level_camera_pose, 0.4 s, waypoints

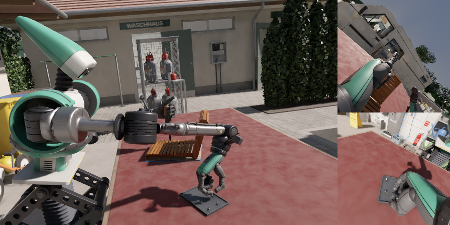R 111 455 692, 13 95 -28, -96 5 -28, 0, tips 17 36 106, 18 58 108, 6 43 74, -10 40 66, -21 39 59. L -13 257 1165, 38 -9 -92, -91 14 -38, 0, tips 67 -95 79, 21 -45 78, 5 -43 78, -11 -36 73, -28 -43 75. Base. Camera 481, -2 22 97, 100 9 0
R528614423513595472404505472000t500500500i500500500m500500500r500500500l500500500 L497564541538491408409514462000t500500500i500500500m500500500r500500500l500500500 B500500500

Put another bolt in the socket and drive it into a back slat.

Rm500500499 L497565541538490408409514461000t498499500i500500497m500499497r500499496l500500499
